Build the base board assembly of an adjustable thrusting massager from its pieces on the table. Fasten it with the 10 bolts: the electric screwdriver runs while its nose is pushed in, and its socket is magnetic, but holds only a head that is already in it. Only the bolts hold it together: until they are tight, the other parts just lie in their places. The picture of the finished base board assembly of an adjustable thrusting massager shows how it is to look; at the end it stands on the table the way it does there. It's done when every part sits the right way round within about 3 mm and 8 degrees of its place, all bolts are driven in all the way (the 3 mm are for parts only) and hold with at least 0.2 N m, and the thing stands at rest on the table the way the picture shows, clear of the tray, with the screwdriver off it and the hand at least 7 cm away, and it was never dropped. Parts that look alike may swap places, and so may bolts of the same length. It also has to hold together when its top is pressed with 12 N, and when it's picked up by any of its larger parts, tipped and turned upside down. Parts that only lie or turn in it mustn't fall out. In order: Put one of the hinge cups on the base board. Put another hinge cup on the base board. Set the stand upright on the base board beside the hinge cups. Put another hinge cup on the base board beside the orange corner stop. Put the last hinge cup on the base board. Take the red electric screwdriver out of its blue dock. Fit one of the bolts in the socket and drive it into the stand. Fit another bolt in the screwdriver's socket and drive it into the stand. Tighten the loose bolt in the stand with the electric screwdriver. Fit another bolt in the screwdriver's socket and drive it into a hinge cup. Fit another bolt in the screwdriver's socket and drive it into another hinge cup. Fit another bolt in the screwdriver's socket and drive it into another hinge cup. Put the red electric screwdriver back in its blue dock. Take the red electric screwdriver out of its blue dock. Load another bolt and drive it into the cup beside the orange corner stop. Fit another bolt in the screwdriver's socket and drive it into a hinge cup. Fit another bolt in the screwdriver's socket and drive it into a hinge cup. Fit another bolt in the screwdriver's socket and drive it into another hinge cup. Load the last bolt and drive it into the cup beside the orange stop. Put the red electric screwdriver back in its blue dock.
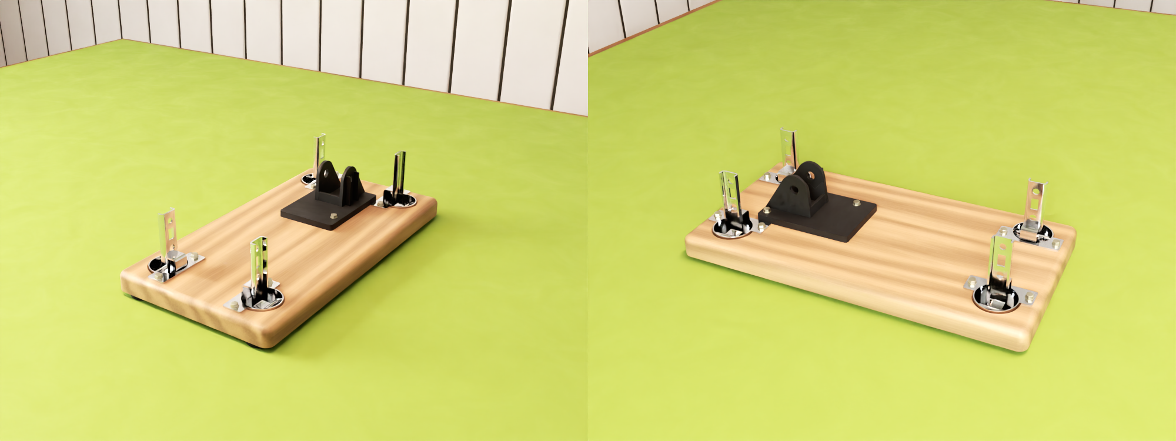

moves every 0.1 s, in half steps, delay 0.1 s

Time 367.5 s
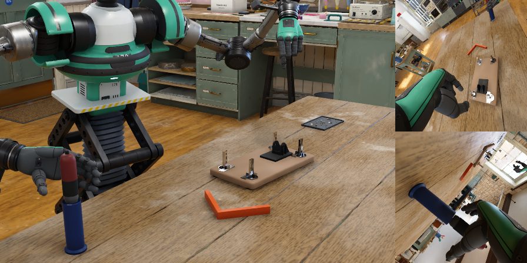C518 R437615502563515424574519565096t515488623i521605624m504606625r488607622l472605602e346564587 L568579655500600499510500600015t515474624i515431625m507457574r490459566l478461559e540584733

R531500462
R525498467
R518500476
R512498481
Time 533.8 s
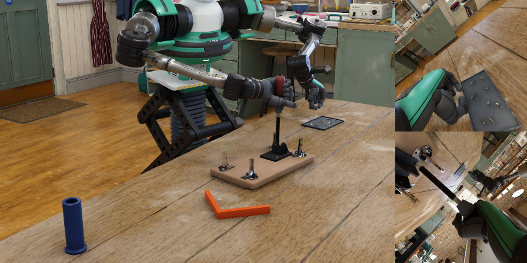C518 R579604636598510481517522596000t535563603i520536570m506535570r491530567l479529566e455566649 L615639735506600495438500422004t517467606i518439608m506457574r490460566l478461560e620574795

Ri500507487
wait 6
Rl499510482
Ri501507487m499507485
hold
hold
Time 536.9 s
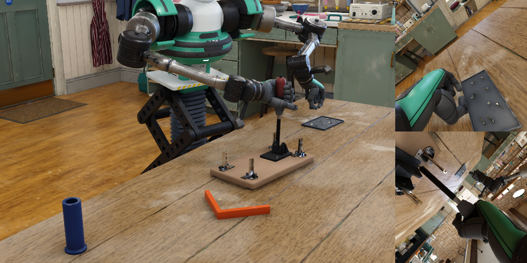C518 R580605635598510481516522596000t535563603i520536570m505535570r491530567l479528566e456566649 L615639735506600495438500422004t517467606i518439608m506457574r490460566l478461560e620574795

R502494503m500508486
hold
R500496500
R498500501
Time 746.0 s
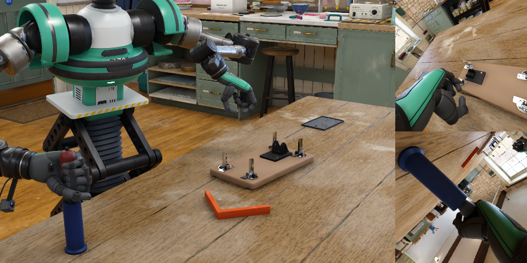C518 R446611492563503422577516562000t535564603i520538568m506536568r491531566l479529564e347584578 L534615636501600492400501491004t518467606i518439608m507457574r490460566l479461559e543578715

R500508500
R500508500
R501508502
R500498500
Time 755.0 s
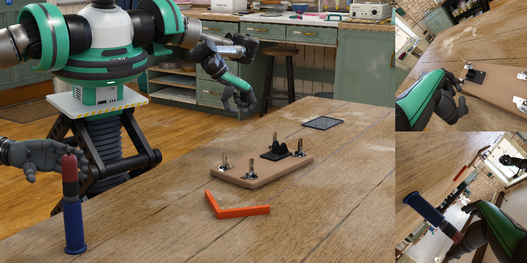C518 R427613515563504422577516562096t515488623i521604625m504606625r487607622l472604603e327576596 L534615636501600492400501491004t518467606i518439608m507457574r490460566l479461559e543578715

R511504480505500509500
R522506469509500511500
R528510464509500511500
R527508462505500509500
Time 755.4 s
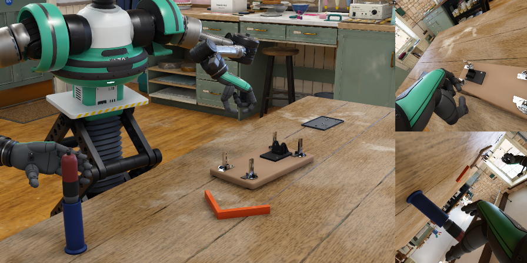C518 R431614510562511422576518563096t515488623i521604625m504606625r487607622l472604603e329572591 L534615636502600492400501491004t518467606i518439608m507457574r490460566l479461559e543578715

R520502466503500505500
R517500470
R522500469
R529500465
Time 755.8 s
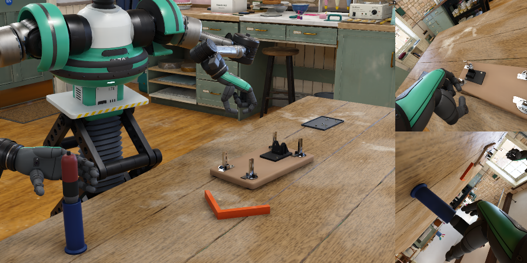C518 R435615503562514423575519563096t515488623i521604625m504606625r487607622l472604603e335568582 L534615636501600492400501491004t518467606i518439608m507457574r490460566l479461559e543578715

R532500463
R531500466
R525498475
R519498480
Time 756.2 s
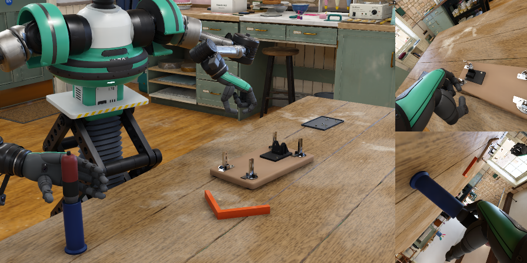C518 R442615495562514423575519564096t515488623i521604625m504606625r487607622l472604603e342577579 L534615636501600492400501491004t518467606i518439608m507457574r490460566l479461559e543578715

R514498485
R513498486
hold
R503500498
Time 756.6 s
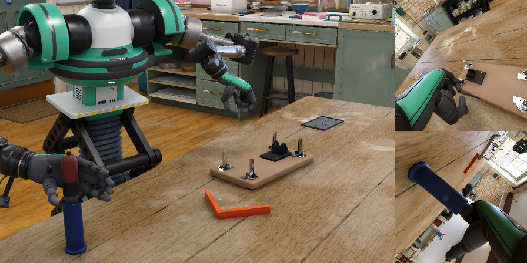C518 R445615492562514423575519564096t515488623i521604625m504606625r487607622l472604603e346580576 L534615636501600492400501491004t518467606i518439608m507457574r490460566l479461559e543578715

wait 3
Ri500501500
Rt502508502i500484503m500494500r500499500
Rt509526504i500450493m500468496r500481501l500494503
Rt514556495i499437464m501439468r501443485l503466506
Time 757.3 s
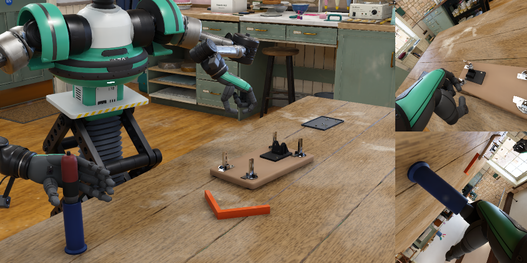C518 R445615492562514423575519564096t516490624i521600626m504605625r487606622l472604603e346580576 L534615636501600492400501491004t518467606i518439608m507457574r490460566l479461559e543578715

Rt513559484i500460439m501446446r503434453l506438486
Rt508545480i500490451m501474449r502459440l505443455
Rt505520486i500504477m500495476r501489460l500473450
Rt503508492i500503490m500499491l502499468
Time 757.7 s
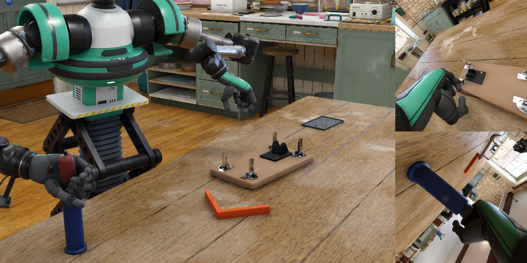C518 R445615492562514423575519563000t531554613i521538574m505540576r490536576l477538587e347580576 L534615636501600492400501491004t518467606i518439608m507457574r490460566l479461559e543578715

Rt501506493i500504491m500500492r501502489l501504485
Rt501503496i500505490m500500491r501502488l501505485
Rt500505497i500506489m500501489r501503486l502505484
R497494502t500504497m500501488r500504485l502505483
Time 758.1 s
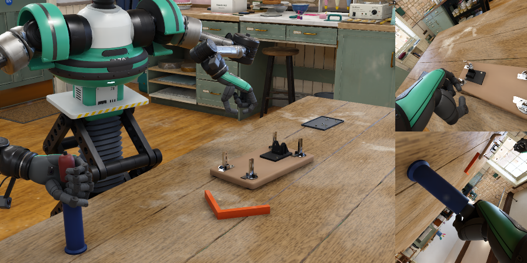C518 R445615492562514423575519563000t534561604i520537573m505539574r490535571l477534569e347580576 L534615636501600492400501491004t518467606i518439608m507457574r490460566l479461559e543578715

R496480500t500502499i500507488m500502487r500504484l502506482
R495458498t500503498i500508487m500502487r500505483l501507481
R496432500m500503486r500506483l502507480
R498420501i500508487m500503485r500506482
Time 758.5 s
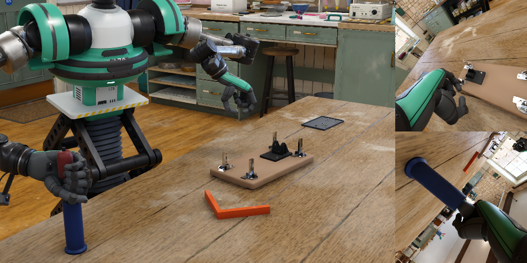C518 R445611491562514423575519563000t535562603i520537571m505538573r491534570l477533569e346578576 L534615636501600492400501491004t518467606i518439608m507457574r490460566l479461559e543578715

R501414502501500502500m500504484l501509480
R502414499i500508487m500505483r500506481
R499414498l502507479
R499414498i500508487r500506480l501509477
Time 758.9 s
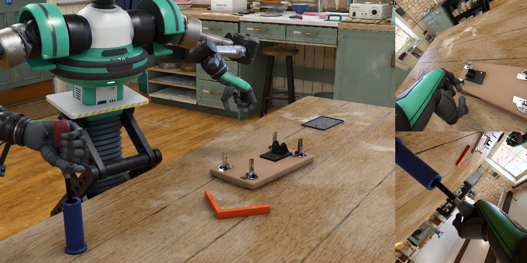C518 R445594491562514423575520563000t535562603i520537571m506538572r491534570l478533568e343569575 L534615636501600492400501491004t518467606i518439608m507457574r490460566l479461559e543578715

R498414501m500505483l502507478
R499420503i500508487
R499436503r499507479l502508477
R499456503i500508486m500505482
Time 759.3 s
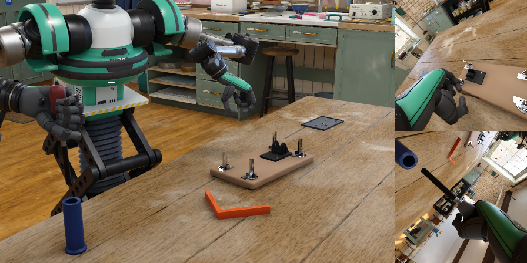C518 R444577491562515423575520563000t535562603i520536571m506537572r491533569l478531568e342564575 L534615636501600492400501491004t518467606i518439608m507457574r490460566l479461559e543578715

R498478501r499507479
Rm499505482
Rr500507478
Rm499505481
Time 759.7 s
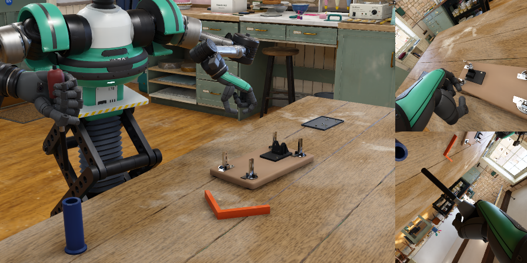C518 R444571491562515423575520563000t535562603i520536570m506536571r491532569l479531567e342563575 L534615636501600492400501491004t518467606i518439608m507457574r490460566l479461559e543578715

hold
Rr499507478
hold
Ri500509487
hold
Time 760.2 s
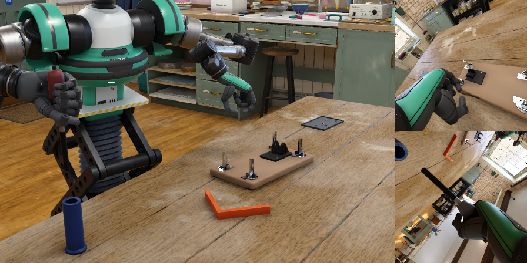C518 R444571491562514423575520563000t535562603i520536570m506536571r491532569l479530567e342563575 L534615636501600492400501491004t518467606i518439608m507457574r490460566l479461559e543578715

Rm499505481
hold
Rl501509477
hold
hold
hold
Rr499508478
hold
Rm499505480l500509477
Ri499509488
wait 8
Rm499506481
hold
hold
hold
B500501500
B499506500
B497512500
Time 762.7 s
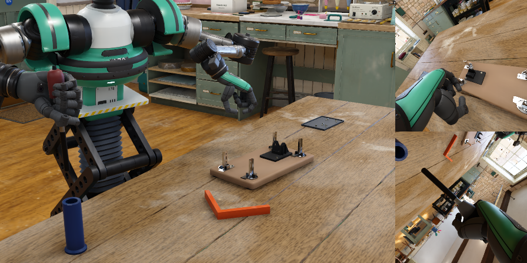C518 R444572491562514423575520563000t535562603i520535570m505535571r491531569l478530567e342563575 L534615636502600492400501491004t518467606i518439608m507457574r490460566l479461559e543578715

B496519500
B495525501
B493531501
B491536501
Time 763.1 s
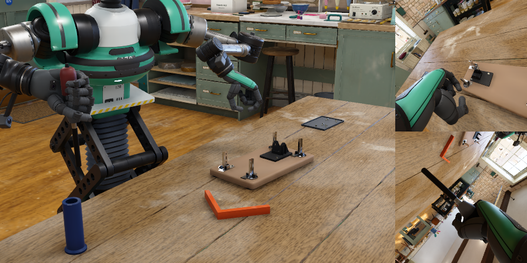C518 R451572498562514423575520564000t535562603i520535570m505535571r491531569l478530567e347563580 L540615643502600492400501491004t518467606i518439608m507457574r490460566l479461559e548578721

B491542500
B490546500
Rr500508478 B489550501
Ri500510488 B488553501
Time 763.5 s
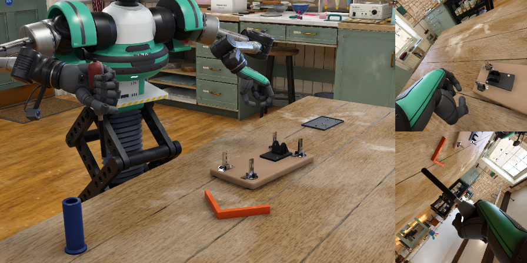C518 R462572513562514423575520564000t535562603i520535570m505535571r491531569l478530567e358563594 L552615658502600492400501491004t518467606i518439608m507457574r490460566l479461559e559578735

B488556501
B487558501
B487559501
B487560501
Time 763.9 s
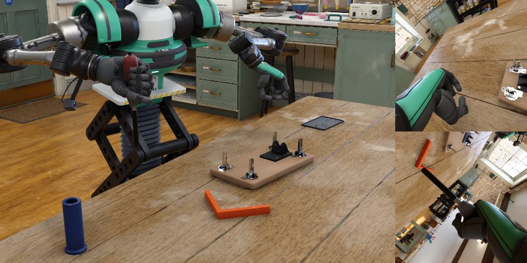C518 R478572532562514423574520564000t535562603i520535570m505535571r491531569l478530567e373563613 L567615678502600492400501490004t518467606i518439608m507457574r490460566l479461559e574578754

Rr499508478 B487559501
B487558501
B488556501
R498498501 B488554501
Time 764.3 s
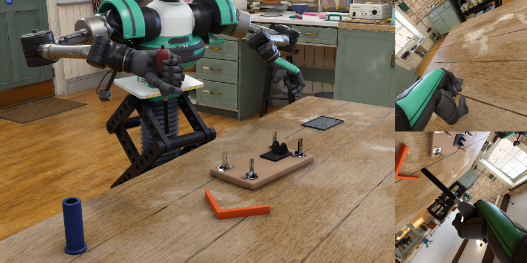C518 R495571553562514423574520564000t535562603i520535570m505535571r491531569l478530567e390563633 L583615698501600492401501490004t518467606i518439608m507457574r490460566l479461559e589578775

B489550501
Ri500510489 B490547501
B491542501
B491537501
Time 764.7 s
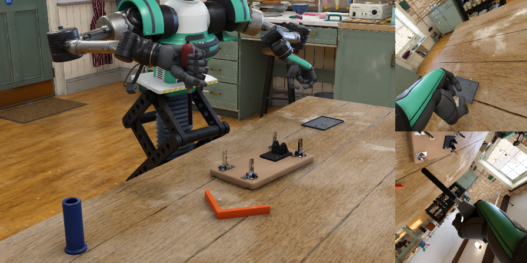C518 R509571570563514423574520564000t535562603i520536570m505535571r491531569l478530567e404563650 L597615715501600492401501490004t518467606i518439608m507457574r490460566l479461559e603578792

B493532501
B494526500
Rl500509477 B496519500
B497513500
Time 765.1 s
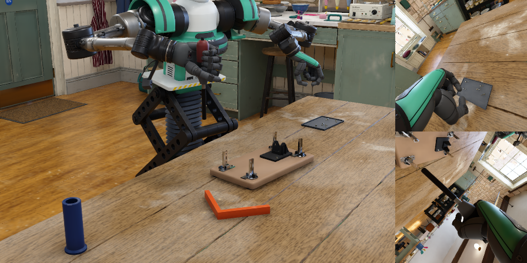C518 R517571580563514423574520564000t535562603i520536570m505535571r491531569l478530567e413563661 L605615726501600492401500490004t518467606i518439608m507457574r490460566l479461559e612578804

hold
hold
hold
hold
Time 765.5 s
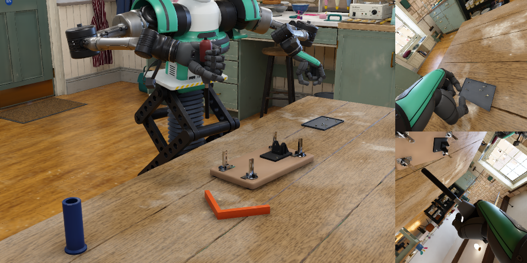C518 R518571582563514423574520564000t535562603i520536570m505535571r491531569l478530567e415563663 L606615728501600492401501490004t518467606i518439608m507457574r490460566l479461559e614578806

hold
hold
hold
hold
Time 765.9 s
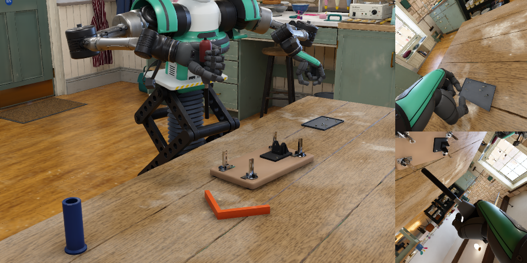C518 R518571582563514423574520564000t535562603i520536570m505535571r491531569l478530567e415563663 L606615728501600492401501490004t518467606i518439608m507457574r490460566l479461559e614578806

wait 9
Rl501509477
hold
R505502504502498499500
R523510512506494494500
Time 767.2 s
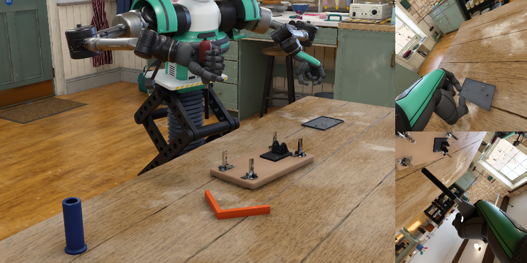C518 R518571581563514423574520564000t535562603i520536570m505535571r491531569l478530567e415563663 L606615727502600492401501490004t518467606i518439608m507457574r490460566l479461559e614578806

R549522525515488489500e522520485
R579532542522482483500e537526479
R609534558532476475500e555534471
R629528574539470471500e571534467
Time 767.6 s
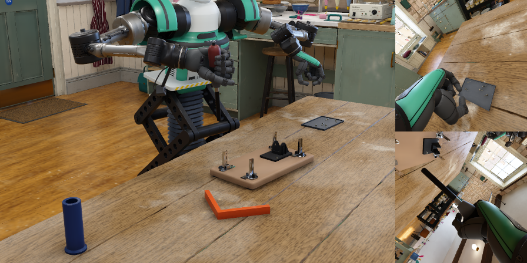C518 R528576587570516430570507572000t535562603i520536570m505535571r491531569l478530567e419567661 L606615728501600492401501490004t518467606i518439608m507457574r490460566l479461559e614578806

R640522588545466470500e585532463
R643506594550466471500e591520467
R635498596551468476500e595510469
R621490592548472480500e590502476
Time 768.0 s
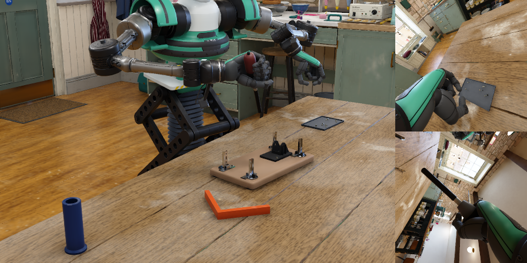C518 R558581605587517454549469582000t535562603i520536570m505535571r491531568l478529567e436573653 L606615727502600492401501490004t518467606i518439608m507457574r490460566l479461559e614577806

R604488581541476483500e581496481
R584488567534480487500e571492487
R562490552526486492500e553492493
R541490536516492496500
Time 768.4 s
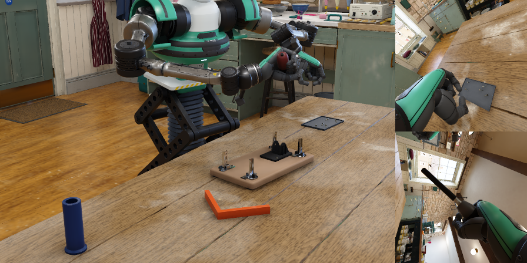C518 R581579623596516477528440574000t535562603i520536570m505535571r491531568l478529567e454573649 L606615728501600492401501490004t518467606i518439608m507457574r490460566l479461559e614578806

R519494521509496500500e518494499
Ri500510488
R498496501
R500502500
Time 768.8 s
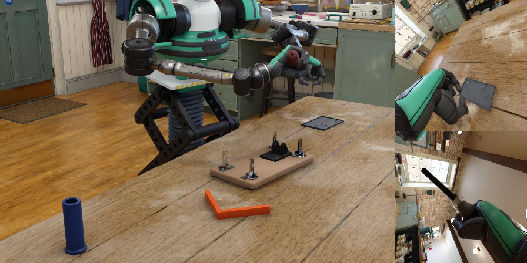C518 R587578628597516482524433570000t535562603i520536570m505535571r491531568l478529567e459572649 L606615727502600492401501490004t518467606i518439608m507457574r490460566l479461559e614577806

hold
hold
hold
hold
hold
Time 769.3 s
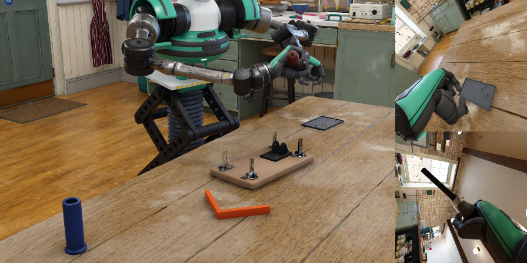C518 R587578628597516482524433570000t535562603i520536570m505535571r491531568l478529567e459572649 L606615727502600492401501490004t518467606i518439608m507457574r490460566l479461559e614577806

Rr499508478
hold
hold
hold
hold
hold
hold
hold
hold
hold
Rm499506482
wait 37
Rr500508478
L502506499500504500500
L505518497499512503500
L509532495499520503500
L511544491498528504500
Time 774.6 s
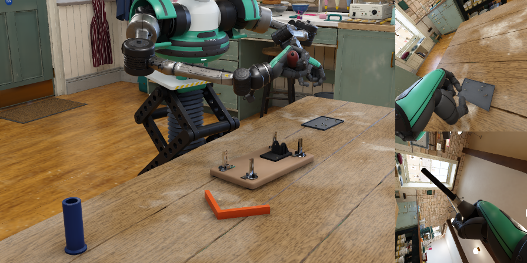C518 R587578628597516482524433570000t535562603i520536570m505535571r491531568l478529567e459572649 L606617727500600492400500494004t518467606i518439608m507457574r490460566l479461559e613577808

Rr499508478l500509478 L513548490498530504500
L512542493499528503500
L510538494500526500500
Ri500510489 L508538491499528498500
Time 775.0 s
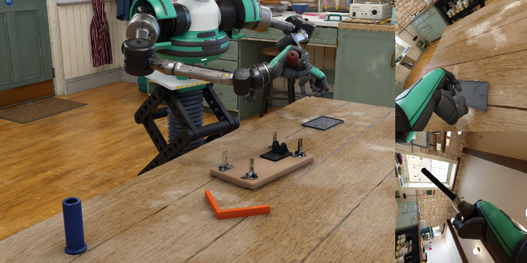C518 R587578628597516482524433570000t535562603i520536570m505535571r491531568l478529567e459572649 L609626725496600492401497514004t518467606i518439608m507457574r490460566l479461559e612575814

L509542488499530498500
L512544489498532497500
L511540491498528497500
L508530493500522496500
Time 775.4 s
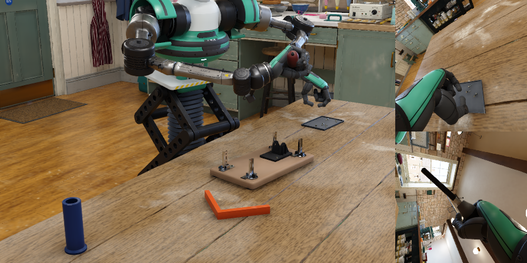C518 R587578628597516482524433570000t535562603i520536570m505535571r491531568l478529567e459572649 L611635723496600493406499535004t518467606i518439608m507457574r490460566l479461559e611575817

L505518497501514497500
L502508499
hold
hold
